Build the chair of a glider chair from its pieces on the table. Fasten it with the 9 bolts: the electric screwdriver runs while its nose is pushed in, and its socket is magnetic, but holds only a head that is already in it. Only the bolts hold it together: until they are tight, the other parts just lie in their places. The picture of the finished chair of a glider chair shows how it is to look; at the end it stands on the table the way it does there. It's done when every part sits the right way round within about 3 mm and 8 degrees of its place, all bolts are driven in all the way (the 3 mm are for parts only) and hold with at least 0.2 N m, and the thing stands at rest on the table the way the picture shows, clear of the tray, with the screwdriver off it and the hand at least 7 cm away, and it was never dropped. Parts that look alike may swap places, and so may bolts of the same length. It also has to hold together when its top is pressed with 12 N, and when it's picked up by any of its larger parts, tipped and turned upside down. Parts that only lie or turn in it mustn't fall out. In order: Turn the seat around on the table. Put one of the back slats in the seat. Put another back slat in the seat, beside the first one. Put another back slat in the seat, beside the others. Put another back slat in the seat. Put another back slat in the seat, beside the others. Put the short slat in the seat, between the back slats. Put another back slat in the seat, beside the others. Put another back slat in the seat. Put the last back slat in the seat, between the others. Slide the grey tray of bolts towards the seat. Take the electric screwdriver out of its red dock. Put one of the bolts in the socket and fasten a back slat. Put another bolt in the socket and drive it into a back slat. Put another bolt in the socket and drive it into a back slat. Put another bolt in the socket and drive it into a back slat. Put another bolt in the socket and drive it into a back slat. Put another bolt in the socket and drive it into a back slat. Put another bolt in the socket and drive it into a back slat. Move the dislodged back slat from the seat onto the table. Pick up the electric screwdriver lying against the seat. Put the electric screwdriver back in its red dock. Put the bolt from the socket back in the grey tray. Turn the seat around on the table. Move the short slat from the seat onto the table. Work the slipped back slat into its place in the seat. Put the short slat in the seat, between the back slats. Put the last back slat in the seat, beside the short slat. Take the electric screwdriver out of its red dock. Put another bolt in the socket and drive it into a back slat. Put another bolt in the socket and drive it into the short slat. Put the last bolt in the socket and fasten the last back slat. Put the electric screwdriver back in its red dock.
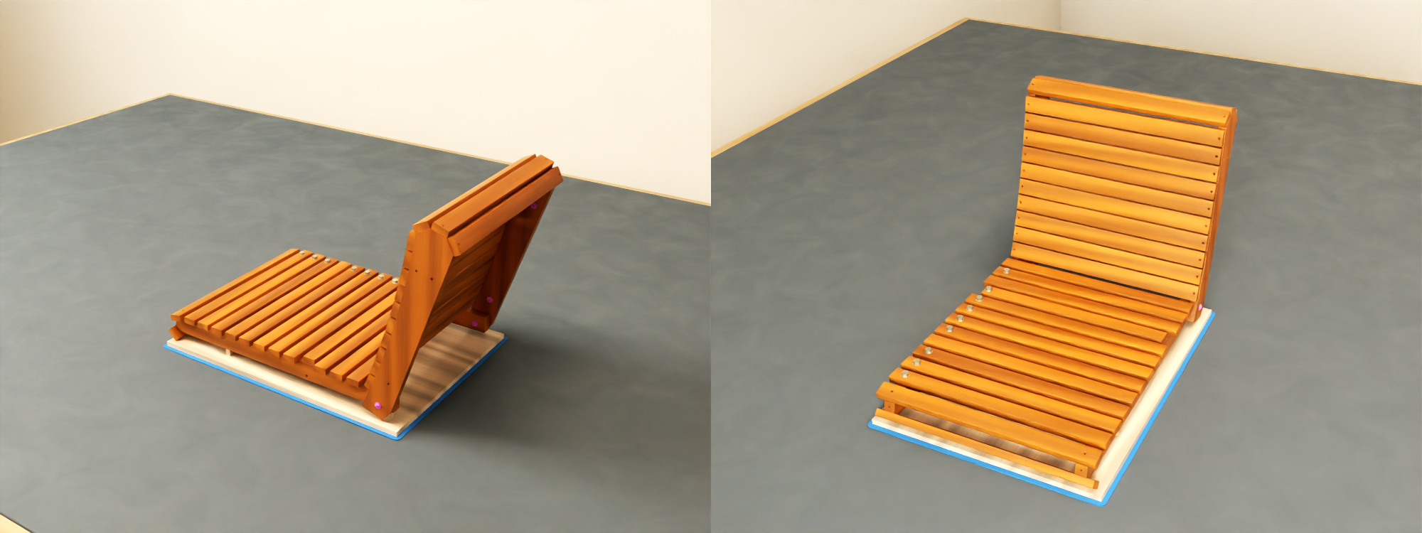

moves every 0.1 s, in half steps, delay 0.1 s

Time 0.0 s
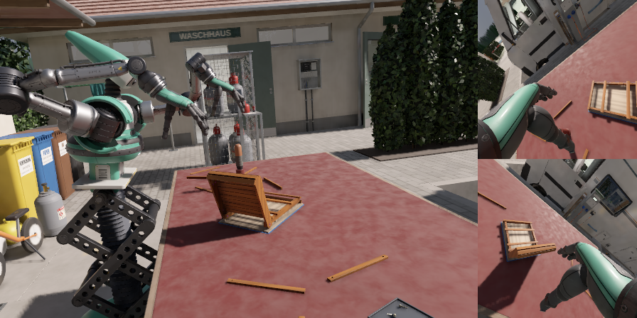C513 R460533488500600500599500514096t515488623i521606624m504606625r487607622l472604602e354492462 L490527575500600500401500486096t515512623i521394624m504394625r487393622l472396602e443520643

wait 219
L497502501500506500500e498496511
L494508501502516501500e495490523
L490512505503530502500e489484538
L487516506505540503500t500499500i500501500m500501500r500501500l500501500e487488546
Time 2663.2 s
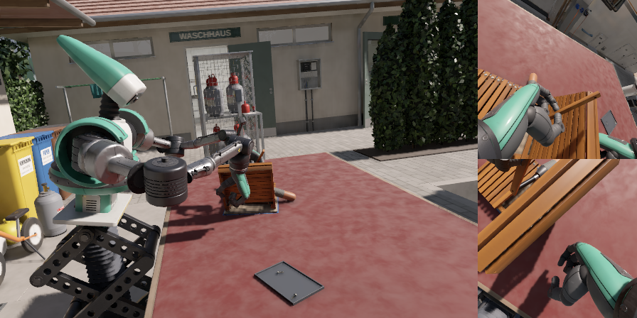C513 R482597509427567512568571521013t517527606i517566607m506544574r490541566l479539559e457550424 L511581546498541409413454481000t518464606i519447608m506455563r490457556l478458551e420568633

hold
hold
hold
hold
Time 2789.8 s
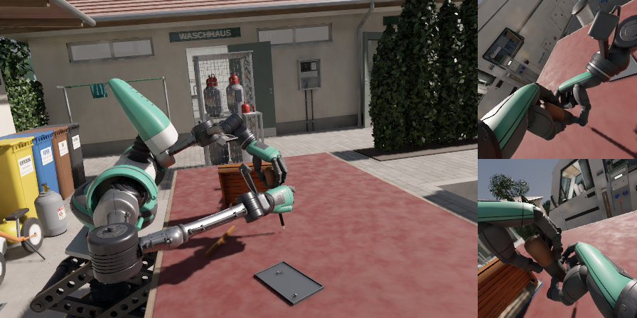C513 R523590493492540591598485515017t518526606i517570607m506545562r490542556l478542551e433577398 L521578490515599505416510554025t514474624i520435625m503433626r487441621l473439609e465547580

hold
hold
Lt504469488
hold
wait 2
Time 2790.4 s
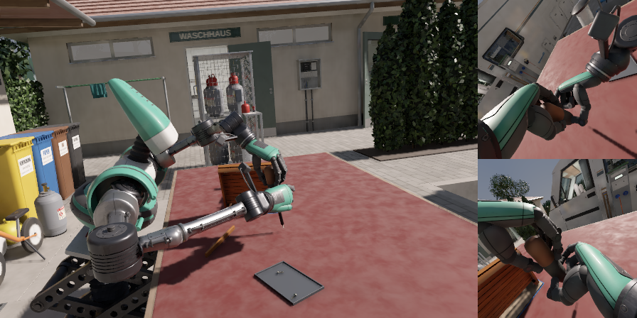C513 R523589493492540591598485515017t518526606i517570607m506545562r490543556l478542551e433577398 L521577490515599505416510554025t514474624i520435625m503433626r487441621l473439609e465547581

hold
hold
Rt500503499i500497499
Rt500499500i500500501 L497496501
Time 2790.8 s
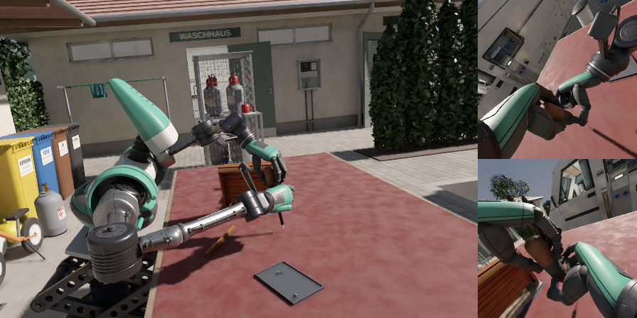C513 R523589493492540591598485515017t518526606i517570607m506545562r490543556l478542551e433577398 L521577490515599505416510554025t514474624i520435625m503433626r487441621l473439609e465547580

Ri500501500
Rt500498500i500502500
Rt500498500i500503499 L500496500
Rt500496500i500504500
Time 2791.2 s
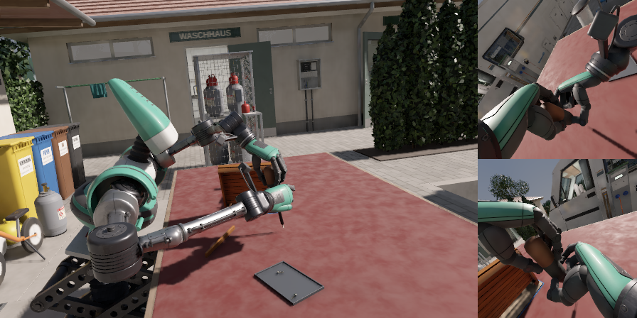C513 R523589493492540591598485515019t518524606i517571608m506545562r490543556l478542551e433577398 L521577490515599505416510554025t514474624i520435625m503433626r487441621l473439609e465547581

Rt498491502i498508502m500499505r500498503l500499501
Rt498490504i498508504m500499506r500498506l501498505
Rm500500506r500498506l500498504
Rm500500506r500500503l501499506
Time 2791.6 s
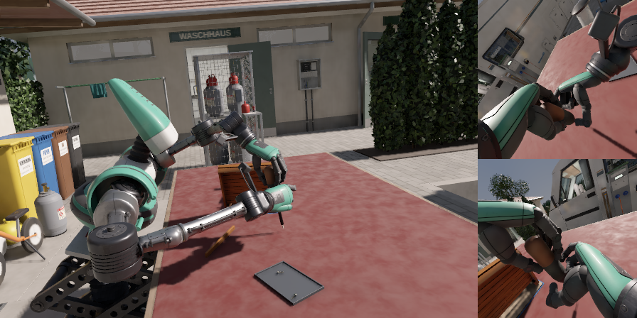C513 R523589493492540591598485515032t516514609i515580611m506544567r490540560l478540554e433577398 L521577490515599505416510554025t515474624i520435625m503433626r487441621l473439609e465547580

Rt499499501i500501501m500500505r500500502 Lm501513494
Rm500499504r500500502l501499504
R499496494r500499503l500500502
R500492488m500500501r500500502
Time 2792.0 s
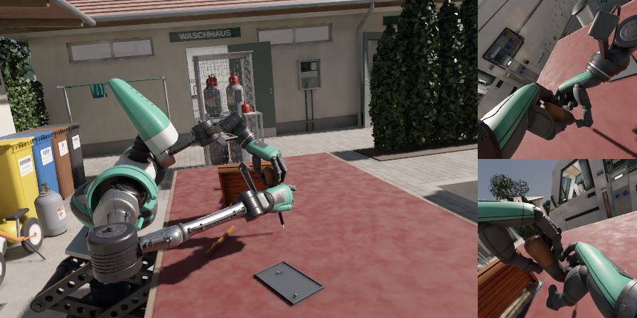C513 R523589493492540591598485515035t515512611i515581612m506544573r490540564l479539559e433577398 L521577490515599505416510554025t515474624i520435625m503434625r487441621l473439609e465547580

R501488479m500500501r500500502
R501486472
R502486468
R503486466t500500499i500499499
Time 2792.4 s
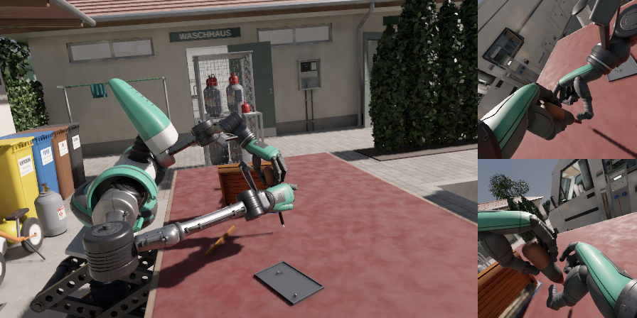C513 R523587488492540591598485515035t515513611i515581612m506544574r490540566l478539559e431576398 L521577490515599505416510554025t515474624i520435625m503434625r487441621l473439609e465547580

R510496473t501506496i501494496
R522512485t502511496i502489496
R532528495t502511497i502489497 Lm502513495
R538534496t502510499i501494499
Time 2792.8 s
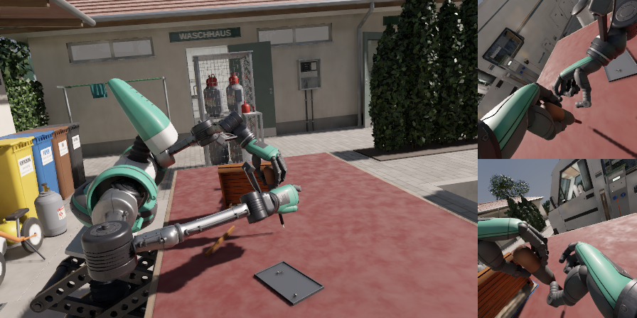C513 R526588484492540591598485515024t516520607i516573608m506544574r490540566l478539559e431576398 L521577490515599505416510554025t515474624i520435625m503434625r487441621l473439609e465547580

R538532496t500501500i500495500
R535530497t500499500i500497500
R535530497
R535530497t500503500
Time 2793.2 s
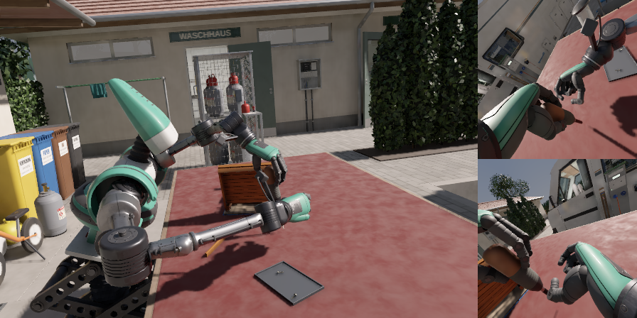C513 R534594483492540591598485515017t517524607i517567608m506544574r490540566l478539559e437581400 L521577490515599505416510554025t515474624i520435625m504433626r487441621l473439609e465547580

R527522496500500500500t500501499i500498499
R514510497t500504498i501495498m500500498r500500498l501500499
Rt500506497i501493497m500500497r500500497l501500497
Rt501507498i501494498m500500497
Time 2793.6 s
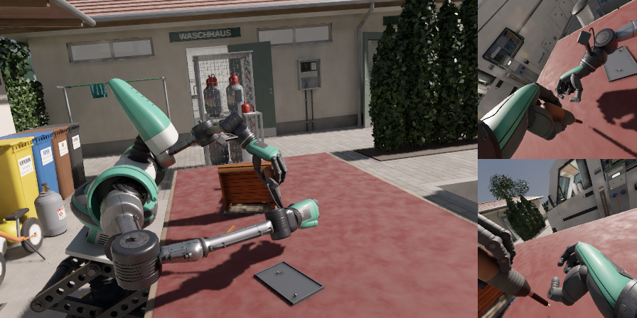C513 R539598482491540591598485516012t517527606i518564607m506544573r490540565l479539559e442584402 L521577490515599505416510554025t515474624i520435625m504433626r487441621l473439609e465547580

Rt500500501i499504501m500500502r500500502l500500501
Rt500497502i499506502m500500502r500500502
Rm500500502
Rm500500501r500500501
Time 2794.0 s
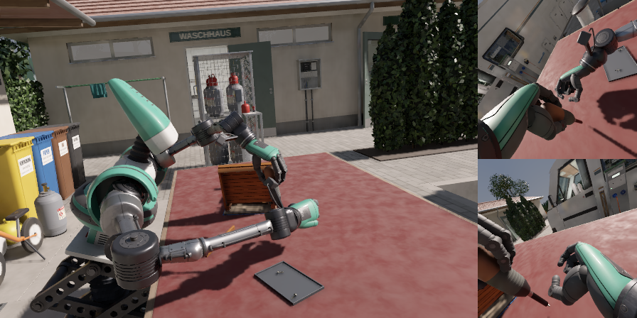C513 R539598482492540591598485515011t517528606i518566607m506543573r490540565l479539559e442584402 L521577490515599505416510554025t515474624i520435625m504433626r487441621l473439609e465547580

hold
hold
hold
hold
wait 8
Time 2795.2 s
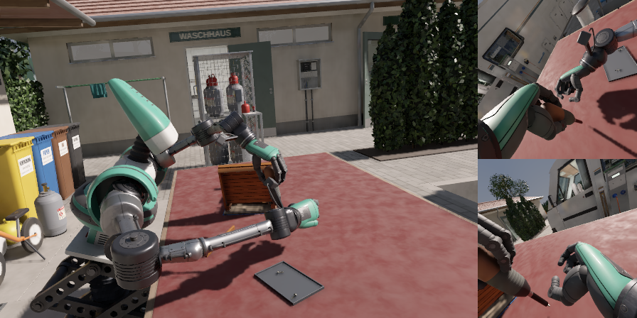C513 R539598482492540591598485515013t517527606i517567607m506543574r490540566l479539559e442584402 L521577490515599505416510554025t515474624i520435625m504433626r487441621l473439609e465547580

hold
hold
hold
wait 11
Lm500513495
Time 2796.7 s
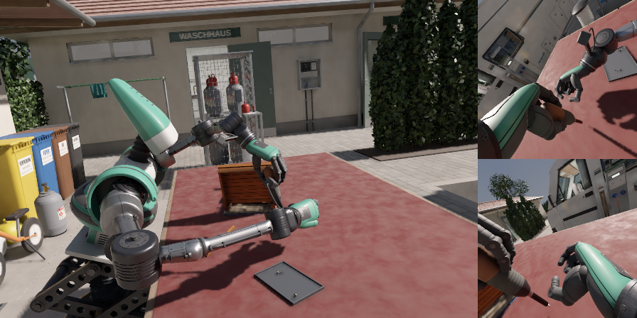C513 R539598482492540591598485515013t517527606i517567607m506543574r490540566l479539559e442584402 L521577490515599505416510554025t515474624i520435625m504433626r487441621l473439609e465547580

hold
hold
hold
hold
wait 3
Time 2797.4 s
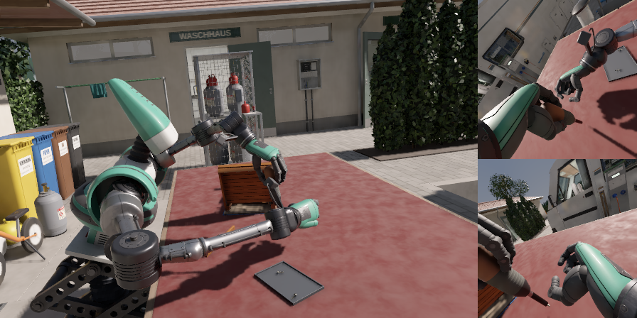C513 R539598482492540591598485515013t517527606i517567607m506543574r490540566l479539559e442584402 L521577490515599505416510554025t515474624i520435625m504433626r487441621l473439609e465547580

hold
hold
hold
hold
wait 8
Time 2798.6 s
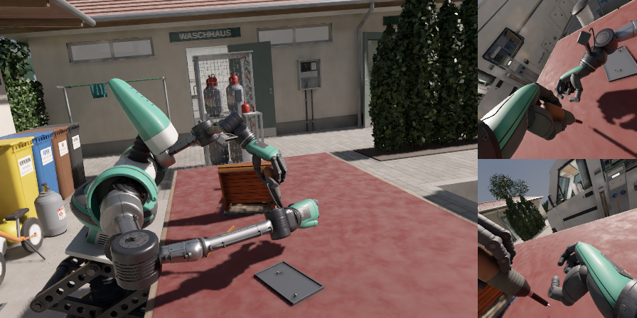C513 R539598482492540591598485515013t517527606i517567607m506543574r490540566l479539559e442584402 L521577490515599505416510554025t515474624i520435625m504433626r487441621l473439609e465547580

hold
Lt502469489
hold
hold
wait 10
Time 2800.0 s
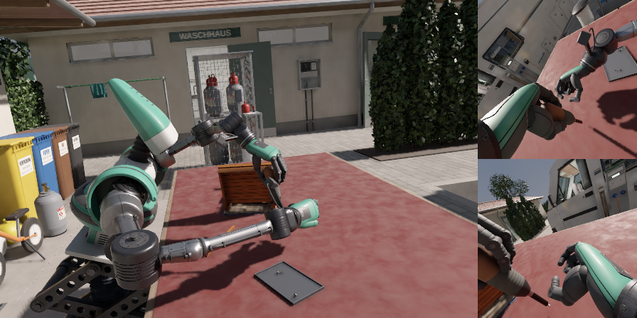C513 R539598482492540591598485515013t517527606i517567607m506543574r490540566l479539559e442584402 L521577490515599505416510554025t515474624i520435625m504434626r487441621l473439609e465547580

hold
hold
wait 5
Lm501513494
hold
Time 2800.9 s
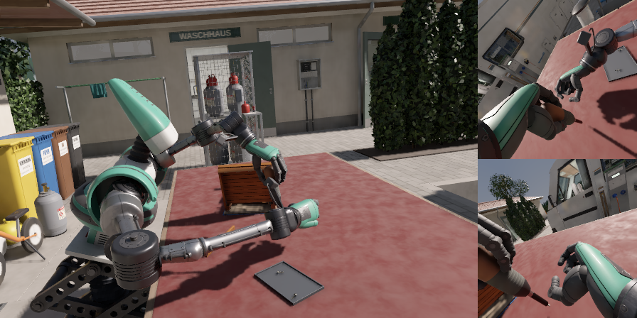C513 R539598482492540591598485515013t517527606i517567607m506543574r490540566l479539559e442584402 L521577490515599505416510554025t515474624i520435625m504434626r487441621l473439609e465547580

hold
Rt500503500i500497500 L499496502
Rt500505500i500496500 L502490508494502501500m501513495
Ri500496500 L506482516489506502500
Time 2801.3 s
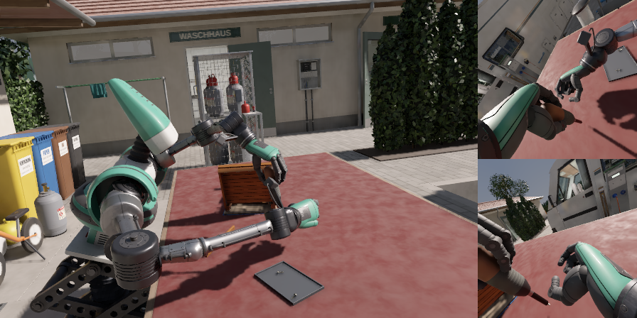C513 R539598482492540591598485515011t517529606i517565607m506543574r490540566l479539559e442584402 L521577490515599505416510554025t515474624i520435625m504434625r487441621l473439609e465547581

Ri500497500 L509476523483508503500
Rt500499499 L511474524483508503500
Rt501502498i501496498m500500498r500501498l500500498 L510474525483508503500i500519494
R497498501t501505497i501494497m500500497r500500497 L511474527481510504500
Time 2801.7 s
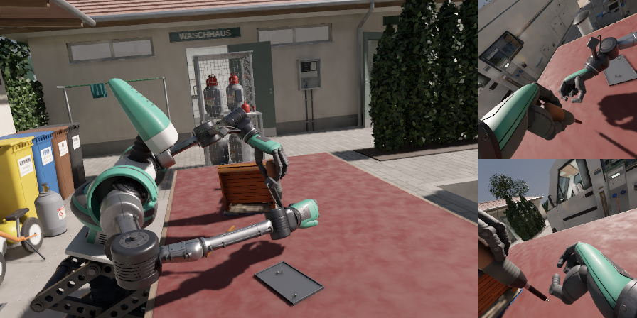C513 R539598482492540591598485515006t517532606i518562607m506543574r490540566l479539559e442584402 L523573494512599493419514557025t515474624i520435625m504434626r487441621l473439609e465549587

R496498502501502503500t501507498i501493497m500500497l501500497 L511472527481510504500
R492498505502502504500m500500497r500500497 L513472528481510504500e498516537
R490496505504502505500t499497503i499504503m500500502r500500502l500500502e492494497 L511470527481510504500
R488498504503502507500t499495503r500500502l500500502 L511474527481510504500e497520529
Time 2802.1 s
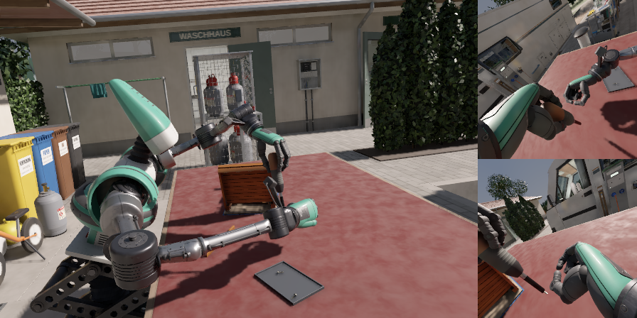C513 R538598483492539592598487514000t518538604i519555604m507543570r490540562l479539556e441584402 L525568499509598480423519560025t514474624i521435626m504433626r487441621l473439609e465553594

R486488503503504507500m500500502 L510466525481510504500i499518493
R481502504503504509500m500500502r500500502l500500502 L507482526482508505500
R485498505506504509500 L512478525483506503500
R487496506503504509500 L510480518486506503500t504468488
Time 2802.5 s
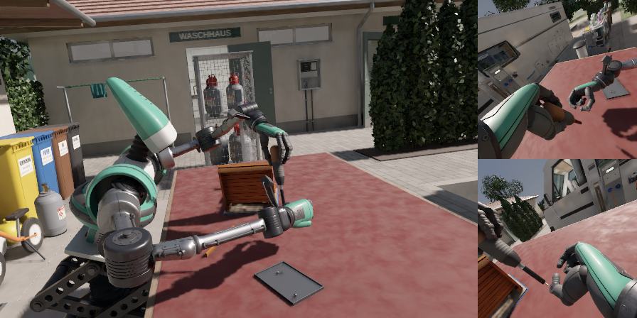C513 R535597484492536593599492511004t517533607i518561608m507543574r490540566l479539560e438582401 L528563504504594466426525562025t514474624i521435625m504433626r487441621l473439609e465558600

R484496506503504509500 L505482515489506502500
R484494506505504508500 L504486512492504502500
R485496505505504508500 L502490508494502501500
R488496504503504507500 L501494503
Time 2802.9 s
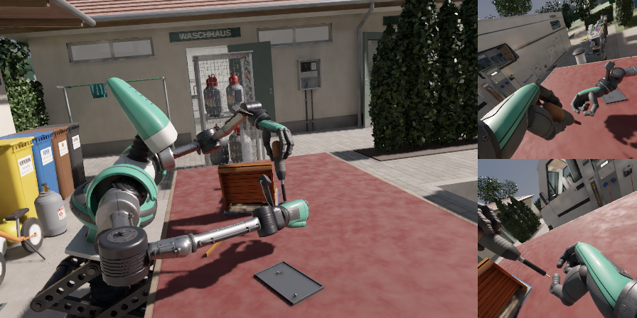C513 R533597485493533594600497509004t517533607i518561608m507543574r490540566l479539560e437580400 L529560506501592460427528563025t514474624i521435625m504433626r487441621l473439609e465560602

R491498503503502507500 Lt505468488
R491498503 L498496499
hold
R497498501
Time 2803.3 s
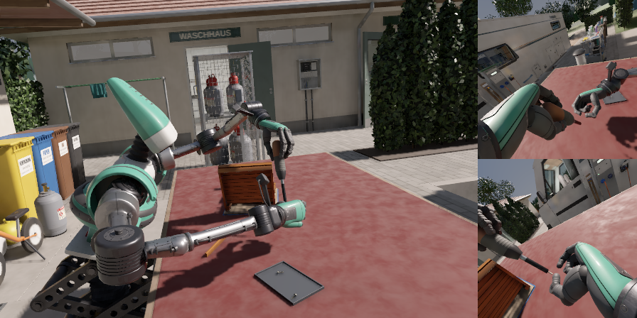C513 R531597486493531595600501507004t517533607i518561608m507543574r490540566l479539560e435579399 L529560506501592460427528563025t514474624i521435625m504433626r487441621l473439609e465560602

hold
hold
hold
hold
hold
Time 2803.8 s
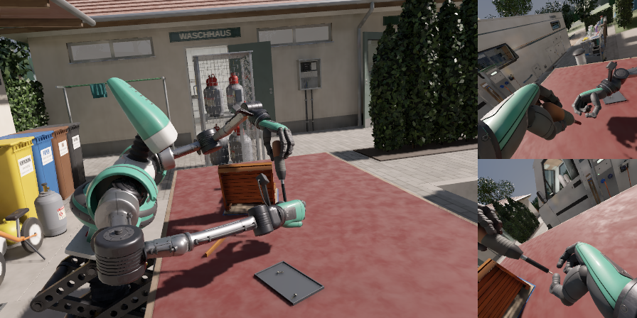C513 R531596486493531595600501507004t517533607i518561608m507543574r490540566l479539560e435579399 L529560506501592460427528563025t515474624i521435625m504434626r487441621l473439609e465560602

hold
hold
R498498499500502500500
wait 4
R499498502
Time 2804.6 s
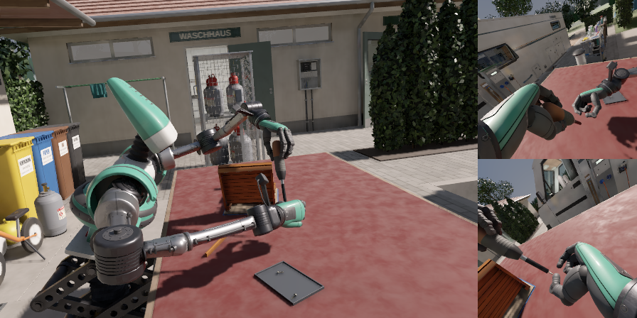C513 R531596486494531595600501506004t517533607i518561608m507543574r490540566l479539560e435579399 L529560506501592460427528563025t515474624i521435625m504434626r487441621l473439609e465560602

hold
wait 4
Lt505468488
hold
Lt504468488
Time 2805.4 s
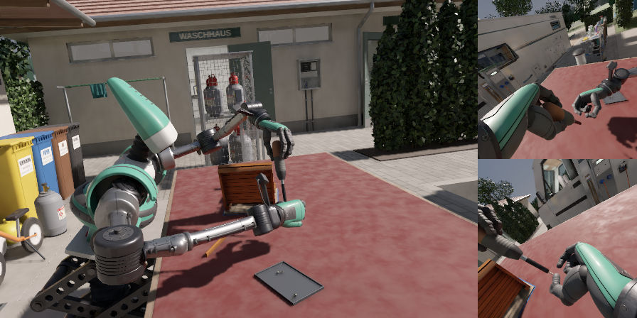C513 R531596486494531595600501506004t517533607i518561608m507543574r490540566l479539560e435579399 L529560506501592460427528563025t515474624i521435625m504434626r487441621l473439609e465560602

hold
Li499519493
Lt502468488
hold
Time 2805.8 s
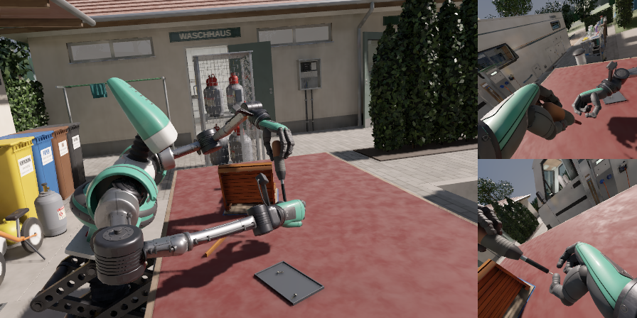C513 R531596486494531595600501506004t517533607i518561608m507543574r490540566l479539560e435579399 L529560506501592460427528563025t516475624i521435625m504434626r487441621l473439609e465560602

hold
hold
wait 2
Lt502468488
hold
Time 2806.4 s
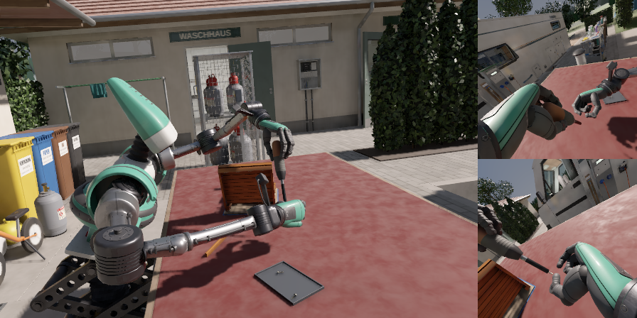C513 R531596486494531595600501506004t517533607i518561608m507543574r490540566l479539560e435579399 L529560506501592460427528563025t516475624i521435625m504434626r487441621l473439609e465560602

hold
Lt502468488
hold
hold
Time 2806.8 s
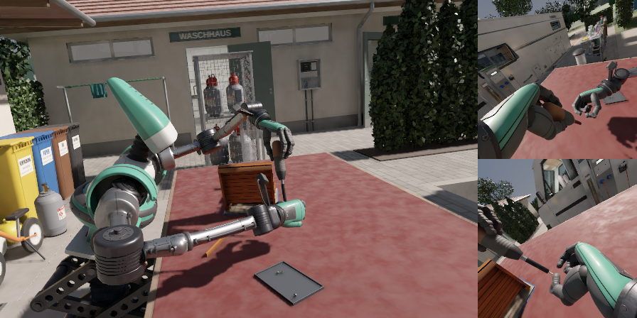C513 R531596486494531595600501506004t517533607i518561608m507543574r490540566l479539560e435579399 L529560506501592460427528563025t516475624i520435625m504434626r487441621l473439609e465560602

hold
hold
Lt502468488
hold
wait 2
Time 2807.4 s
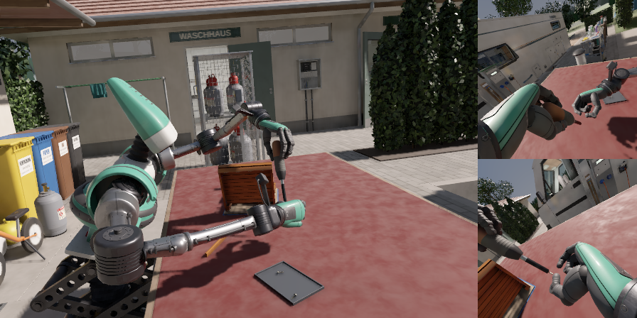C513 R531596486494531595600501506004t517533607i518561608m507543574r490540566l479539560e435579399 L529560506501592460427528563025t515475624i521435625m504434626r487441621l473439609e465560602

hold
hold
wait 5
Lt502468488
hold
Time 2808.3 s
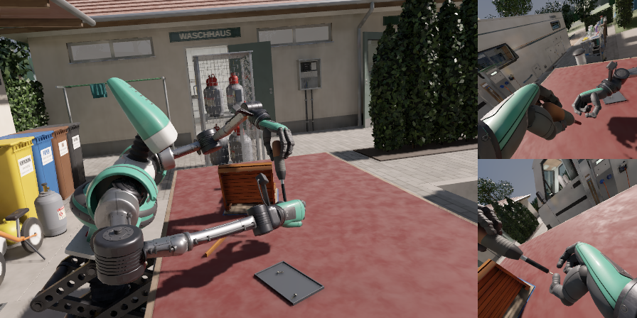C513 R531596486494531595600501506004t517533607i518561608m507543574r490540566l479539560e435579399 L529560506501592460427528563025t515475624i521435625m504434626r487441621l473439609e465560602

hold
hold
hold
hold
hold
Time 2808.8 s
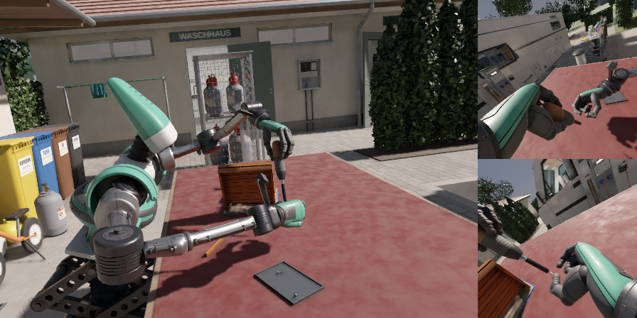C513 R531596486494531595600501506004t517533607i518561608m507543574r490540566l479539560e435579399 L529560506501592460427528563025t515474624i521435625m504434626r487441621l473439609e465560602

hold
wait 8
R499500504
R501504510
R499506516
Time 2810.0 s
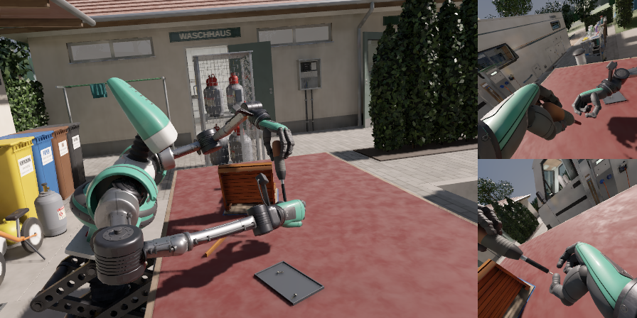C513 R531596486494531595600501506004t517533607i518561608m507543574r490540566l479539560e435579399 L529560506501592460427528563025t515474624i521435625m504434626r487441621l473439609e465560602

R501506517
R501506517
R502506516
R500504512
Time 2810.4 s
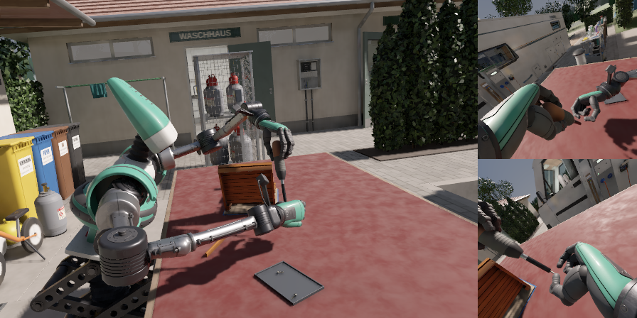C513 R531598489494531595600501506004t517533607i518561608m507543574r490540566l479539560e437581400 L529560506501592460427528563025t515474624i521435625m504434626r487441621l473439609e465560602

R498500506
hold
hold
hold
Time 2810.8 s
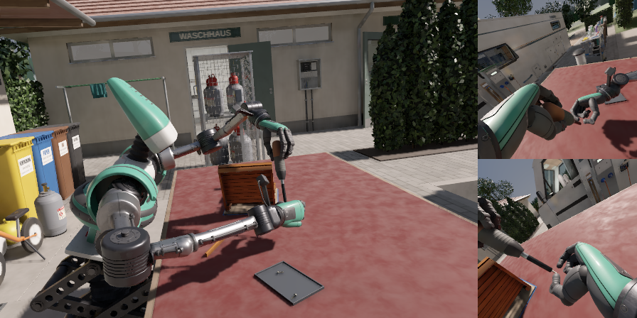C513 R531599491494531595600501506004t517533607i518561608m507543574r490540566l479539560e437581400 L529560506501592460427528563025t515474624i521435625m504434626r487441621l473439609e465560602

hold
hold
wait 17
R499500504
R499502509
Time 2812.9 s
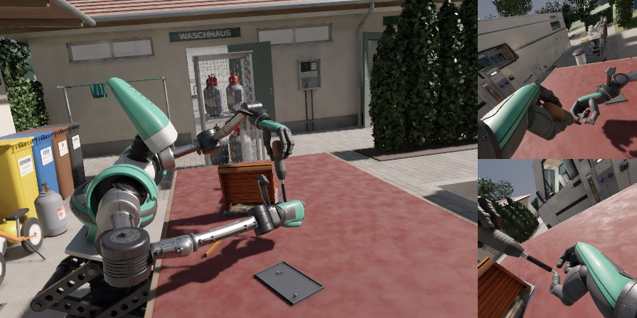C513 R531599491494531595600501506004t517533607i518561608m507543574r490540566l479539560e437581400 L529560506501592460427528563025t515474624i521435625m504434626r487441621l473439609e465560602

R498502511
R498502511
R497500508
hold
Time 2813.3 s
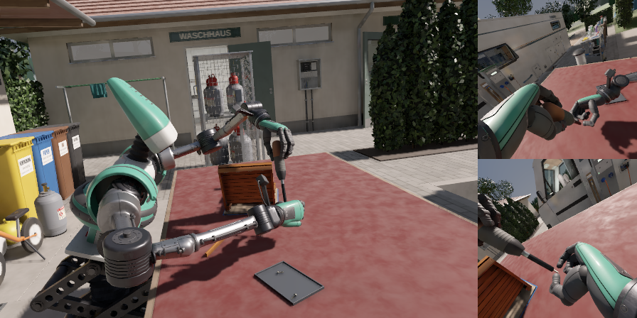C513 R531599493494531595600501506004t517533607i518561608m507543574r490540566l479539560e438582401 L529560506501592460427528563025t515474624i521435625m504434626r487441621l473439609e465560602

hold
R500500500
Rt500505500i501495500
hold
Ri500495500
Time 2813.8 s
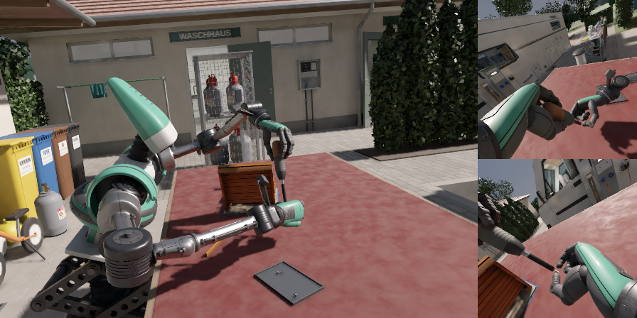C513 R531599493494531595600501506001t517535607i518559608m507543574r490540566l479539560e438582401 L529560506501592460427528563025t515474624i521435625m504434626r487441621l473439609e465560602

Ri500495500
Ri500495500
Rt500501500
Rt500503500
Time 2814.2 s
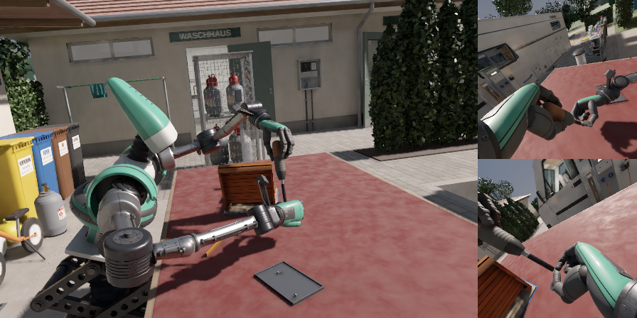C513 R531599493494531595600501506000t517538607i519553608m507543574r490540566l479539560e438582401 L529560506501592460427528563025t515474624i521435625m504434626r487441621l473439609e465560602

Rt500500499i500499499
Rt501502498i501496498m500500499r500500498l500500499
Rt501502497i501496497m500500497r500500497l500500497
Rt501504498i501495497l501500497
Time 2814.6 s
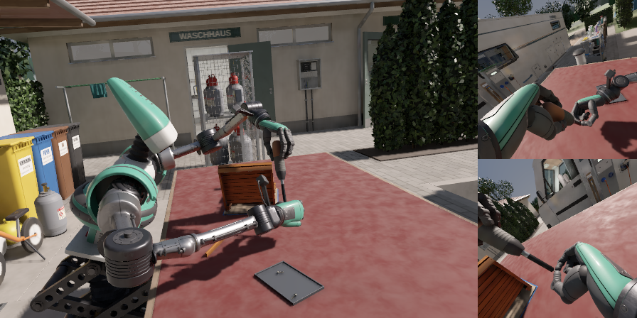C513 R531599493494531595600501506000t518539606i519552608m507543574r490540566l479539559e438582401 L529560506501592460427528563025t515474624i521435625m504434626r487441621l473439609e465560602

Rt500505498i501495497m500500497r500500497
Rt500506498m500500497r500500497l501501498
Ri501494497m500500497l500500498
Rm500500497r500500497l500500498
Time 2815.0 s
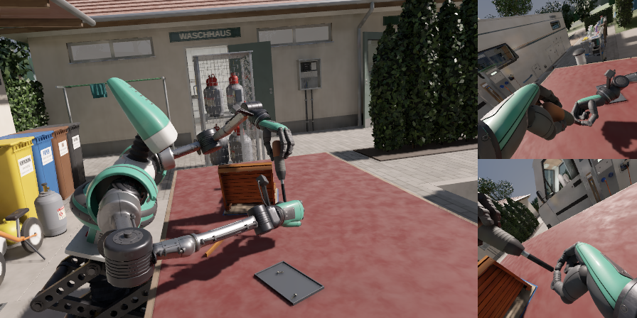C513 R531599493494531595600501506000t518539606i519552608m507543570r490540562l479540556e438582401 L529560506501592460427528563025t515474624i521435625m504434626r487441621l473439609e465560602

Ri501494496m500500497r500500497l500500498
Rm500500497l500501498
Rm500500497r500501497l500501498
Rm500500497l500501498
Rm500501498l500501498
